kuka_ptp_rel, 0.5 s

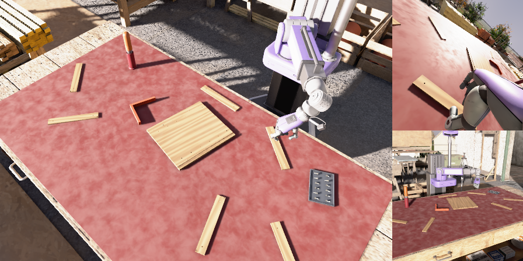R joints -37 95 71 -34 -87 77, 576 281 64, -2 2 -100, 77 -64 -3, 24, tips 17 18 107, 16 78 105, 7 36 87, -8 32 78, -18 32 70. Torso joints 480. Base. Camera 1408 528 1092, -47 -42 -77, -66 75 0

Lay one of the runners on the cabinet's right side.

PTP_REL {A1 0.37, A2 -4.33, A3 -4.7, A4 -0.17, A5 3.79, A6 2.14}
